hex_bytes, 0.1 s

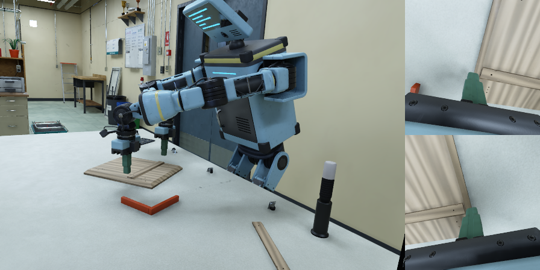R -152 360 1288, -1 100 -4, 36 4 93, 0. L -254 361 1028, 2 100 3, 37 -4 93, 0. Base. Camera 419, 1 20 98, 100 -6 0

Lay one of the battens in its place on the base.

7FA7EC8357E780B81DFFF7F6806838800800800FFF800800800
